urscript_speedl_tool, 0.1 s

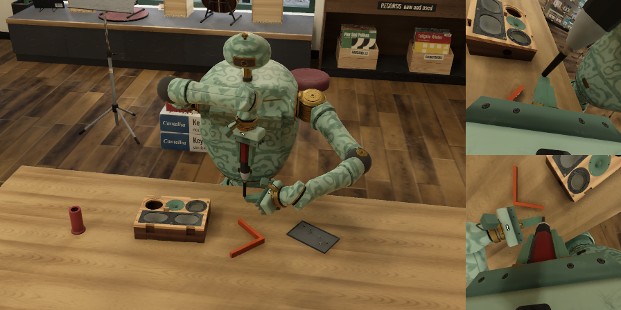R 47 842 1425, -1 100 0, -85 -1 53, 31. L 63 989 1422, -70 44 55, 47 -29 83, 0. Base. Camera 1089, 0 50 87, 100 -1 0

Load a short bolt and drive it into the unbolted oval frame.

speedl(in_tool([-0.005, 0.005, 0.003, -0.07, -0.03, 1.00]), a=5) # right
rq_move(196) # right
speedl(in_tool([0.012, 0.017, -0.013, -0.53, 0.06, -0.98]), a=5) # left
rq_move(255) # left
set_base([0.000, 0.000, 0.00])
